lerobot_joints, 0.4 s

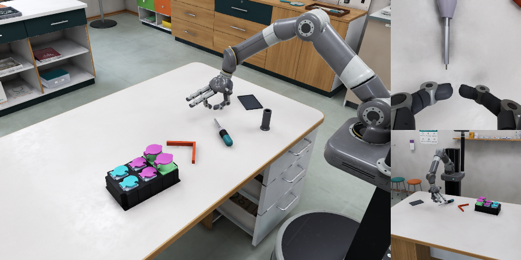R joints 0 47 2 81 8 50 -85, 750 90 66, 17 28 -94, 50 80 33, 9, tips 0 -17 158, 30 124 157, 0 15 160, -30 125 157. Torso joints 679. Base. Camera -129 1197 915, 55 -61 -57, -74 -67 1
{"j1.pos": 0.0, "j2.pos": 46.9, "j3.pos": 1.8, "j4.pos": 81.4, "j5.pos": 8.4, "j6.pos": 50.1, "j7.pos": -84.7, "grip.pos": 6, "thumb_x.pos": 0.0, "thumb_y.pos": -17.1, "thumb_z.pos": 157.7, "index_x.pos": 30.3, "index_y.pos": 124.3, "index_z.pos": 157.2, "middle_x.pos": 0.0, "middle_y.pos": 15.0, "middle_z.pos": 160.1, "ring_x.pos": -30.3, "ring_y.pos": 124.9, "ring_z.pos": 156.8, "t1.pos": 679.2, "forward.pos": 0.0, "left.pos": 0.0, "turn_left.pos": 0.0}

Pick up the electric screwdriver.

{"j1.pos": 0.0, "j2.pos": 46.9, "j3.pos": 1.8, "j4.pos": 81.4, "j5.pos": 8.4, "j6.pos": 50.1, "j7.pos": -84.7, "grip.pos": 94, "thumb_x.pos": 0.0, "thumb_y.pos": -85.4, "thumb_z.pos": 177.9, "index_x.pos": 30.3, "index_y.pos": 93.1, "index_z.pos": 177.4, "middle_x.pos": 0.0, "middle_y.pos": 85.2, "middle_z.pos": 179.2, "ring_x.pos": -30.3, "ring_y.pos": 94.3, "ring_z.pos": 177.0, "t1.pos": 679.2, "forward.pos": 0.0, "left.pos": 0.0, "turn_left.pos": 0.0}
